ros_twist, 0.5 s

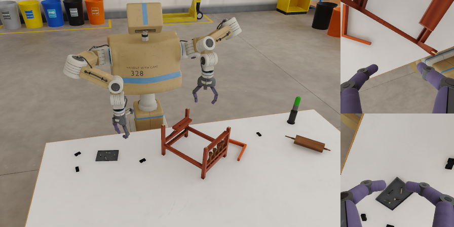R 367 -189 89, 0 0 -100, 87 50 0, 30, tips 0 -27 130, 0 20 131. L 360 264 248, 0 0 -100, -36 -93 1, 72, tips 0 44 146, 0 -44 147. Base. Camera 1526 -179 1006, -81 18 -56, 21 98 1

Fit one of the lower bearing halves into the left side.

right_twist: {linear: {x: -0.003, y: -0.006, z: -0.049}, angular: {x: 0.00, y: -0.01, z: -0.16}}
right_gripper: {position: 0.010}
right_thumb: {thumb_x: 0.000, thumb_y: 0.017, thumb_z: -0.006}
right_index: {index_x: 0.000, index_y: -0.021, index_z: -0.010}
left_twist: {linear: {x: 0.001, y: 0.000, z: -0.001}, angular: {x: 0.00, y: 0.00, z: 0.00}}
left_gripper: {position: 0.072}
left_thumb: {thumb_x: 0.000, thumb_y: 0.000, thumb_z: 0.000}
left_index: {index_x: 0.000, index_y: 0.000, index_z: 0.000}
cmd_vel: {linear: {x: 0.000, y: 0.000}, angular: {z: 0.000}}
